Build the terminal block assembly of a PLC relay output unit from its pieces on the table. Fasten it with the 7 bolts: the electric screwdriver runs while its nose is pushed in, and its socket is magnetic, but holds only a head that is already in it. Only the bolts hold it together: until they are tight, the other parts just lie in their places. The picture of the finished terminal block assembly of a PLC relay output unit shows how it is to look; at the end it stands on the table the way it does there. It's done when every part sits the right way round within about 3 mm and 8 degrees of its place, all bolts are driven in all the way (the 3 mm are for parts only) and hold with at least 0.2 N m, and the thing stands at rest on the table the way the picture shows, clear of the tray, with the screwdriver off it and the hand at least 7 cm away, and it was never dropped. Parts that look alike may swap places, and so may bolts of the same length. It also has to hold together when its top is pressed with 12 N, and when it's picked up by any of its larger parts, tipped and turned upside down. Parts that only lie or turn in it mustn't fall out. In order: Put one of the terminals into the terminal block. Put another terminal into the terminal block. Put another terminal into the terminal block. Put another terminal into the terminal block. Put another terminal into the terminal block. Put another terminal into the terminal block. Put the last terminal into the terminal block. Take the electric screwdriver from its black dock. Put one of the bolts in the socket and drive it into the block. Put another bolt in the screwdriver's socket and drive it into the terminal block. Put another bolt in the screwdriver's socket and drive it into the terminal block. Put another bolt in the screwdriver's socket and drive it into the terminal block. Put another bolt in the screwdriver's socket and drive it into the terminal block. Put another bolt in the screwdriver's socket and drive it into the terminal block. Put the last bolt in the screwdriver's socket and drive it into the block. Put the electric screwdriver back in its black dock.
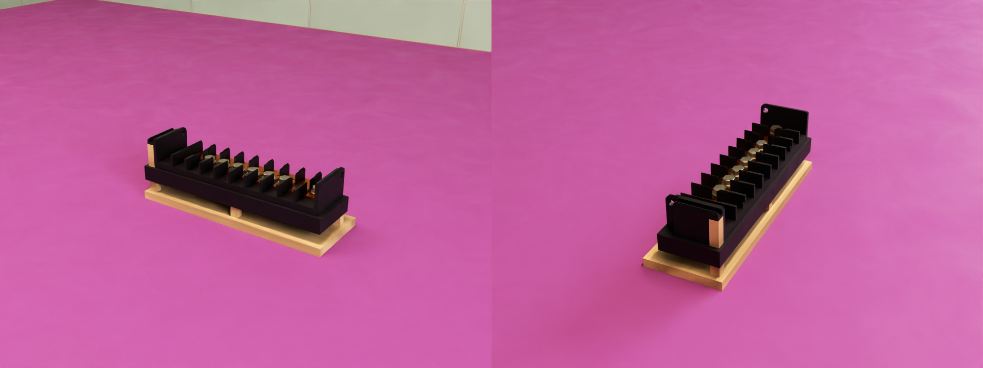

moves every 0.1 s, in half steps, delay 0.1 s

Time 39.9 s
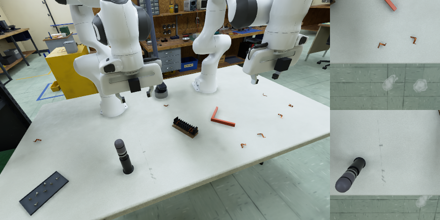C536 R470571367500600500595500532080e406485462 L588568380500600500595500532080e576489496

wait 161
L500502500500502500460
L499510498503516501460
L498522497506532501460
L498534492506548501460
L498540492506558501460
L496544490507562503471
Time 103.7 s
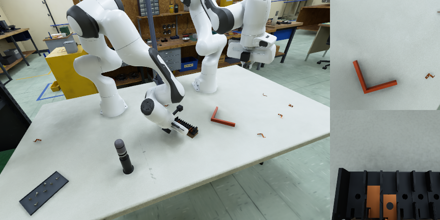C536 R507648410542581541570500429008e437508418 L596576434512598512571500429012e546491535

hold
hold
hold
hold
hold
R498500501
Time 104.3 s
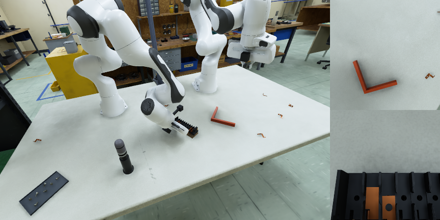C536 R507647410542581541570500429000e437508418 L596576434512598512571500429012e546491535

hold
R498502501
hold
hold
hold
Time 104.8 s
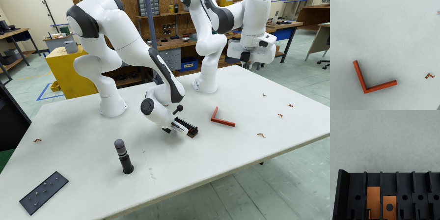C536 R507647410542581541570500429000e437508418 L596576434512598512571500429012e546491535

hold
hold
hold
R501500502
hold
hold
R501500502500498500514
R501500502500498500508
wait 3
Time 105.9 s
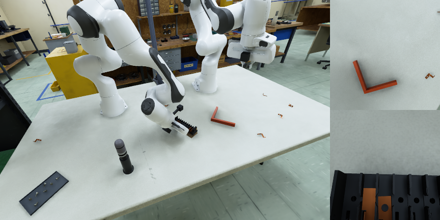C536 R507647411542581542571500429006e437508419 L596576434512598512571500429012e546491535

hold
R497498495498500501500
R491494489497500502500
R488492488488500512500
R493494493477500524500
R500492496467500534500
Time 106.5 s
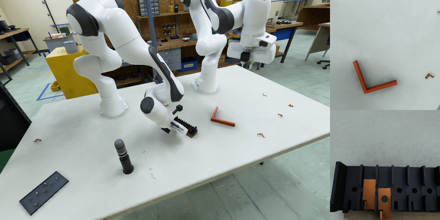C536 R505646409534587534571500429006e438505423 L596576435512598512571500429012e546491535

R500490496460500539500 L500500500
R502488496461500536500
R503490498467500530500
R501492497474500523500
R502494499483500515500
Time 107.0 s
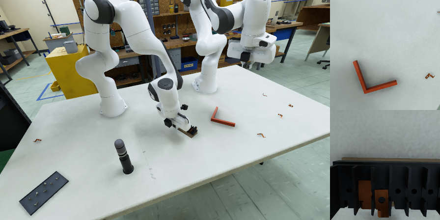C536 R505644408508599509570501429006e447502442 L596576434512598512571500429012e546491535

R502496499489500509494
hold
hold
hold
hold
